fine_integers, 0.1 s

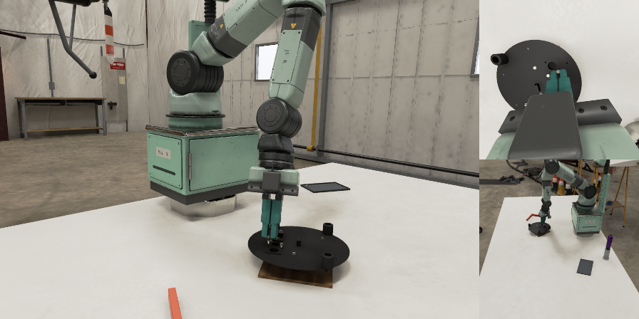R 365 -103 826, 16 -24 -96, -82 -57 0, 6. Camera 806 -572 1091, -74 65 -19, 66 75 2
36502,-10304,82641,26355,-13873,3812,611

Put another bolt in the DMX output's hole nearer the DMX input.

36503,-10306,82262,26350,-13876,3814,11
